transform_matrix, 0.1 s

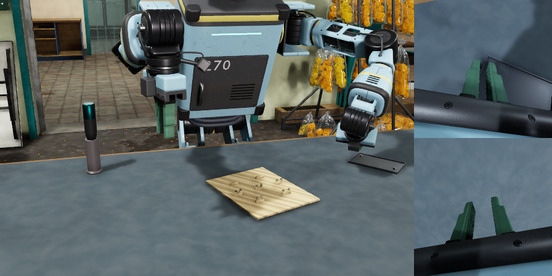R 680 -320 237, 1 0 -100, 96 27 1, 26. L 405 328 50, -64 48 -59, 62 78 -4, 11. Base. Camera 1534 -445 513, -92 23 -32, 24 97 0
right matrix: -0.269 0.963 0.012 0.680 0.963 0.269 -0.003 -0.320 -0.006 0.011 -1.000 0.237; gripper: 0.026
left matrix: -0.447 0.620 -0.644 0.405 0.392 0.784 0.482 0.328 0.804 -0.037 -0.594 0.050; gripper: 0.011
base: 0.000 0.000 0.000

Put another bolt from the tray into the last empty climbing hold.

right matrix: -0.270 0.963 0.013 0.681 0.963 0.270 -0.003 -0.321 -0.006 0.011 -1.000 0.238
left matrix: -0.402 0.620 -0.674 0.399 0.324 0.785 0.528 0.346 0.857 -0.006 -0.516 0.042
